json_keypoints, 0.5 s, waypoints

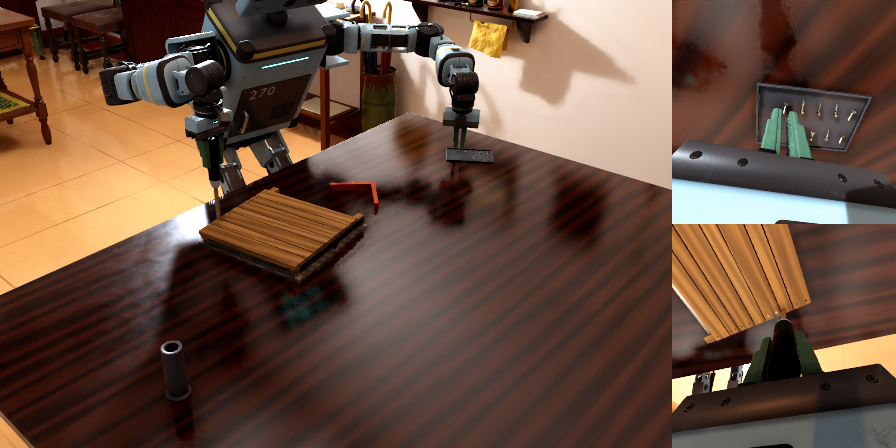R 516 -449 212, 0 -1 -100, 17 -99 1, 29. L 546 411 31, 0 0 -100, 79 62 0, 9. Base. Camera 1921 -1150 920, -69 53 -50, 61 79 0
{"right": {"points": [515.2, -447.4, 332.2, 511.6, -424.3, 212.0, 520.0, -472.9, 212.5]}, "left": {"points": [545.6, 411.5, 150.6, 556.9, 420.1, 30.6, 534.4, 402.6, 30.6]}, "base": [0.0, 0.0, 0.000]}

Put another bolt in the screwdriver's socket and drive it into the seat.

{"right": {"points": [514.8, -448.2, 326.0, 514.0, -438.8, 205.9, 517.4, -458.5, 206.1]}, "left": {"points": [545.8, 411.4, 149.5, 557.3, 420.4, 29.5, 534.2, 402.3, 29.6]}, "base": [0.0, 0.1, 0.000]}
